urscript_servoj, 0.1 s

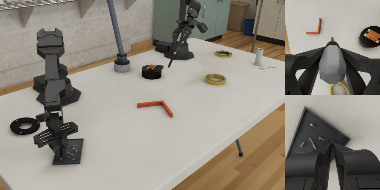R joints -31 36 77 0 67 151, 490 -726 15, 0 0 -100, -4 -100 0, 2. L joints 42 7 84 26 65 -86, 360 86 244, 3 -57 -82, -84 43 -33, 33. Camera 1310 -1138 703, -63 63 -45, 70 71 2
servoj([-0.5369, 0.6255, 1.3471, 0.0023, 1.1677, 2.6433]) # right
rq_move(248) # right
servoj([0.7410, 0.1307, 1.4601, 0.4521, 1.1350, -1.4951]) # left
rq_move(127) # left

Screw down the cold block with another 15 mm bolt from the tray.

servoj([-0.5369, 0.6254, 1.3454, 0.0023, 1.1716, 2.6433]) # right
rq_move(255) # right
rq_move(144) # left
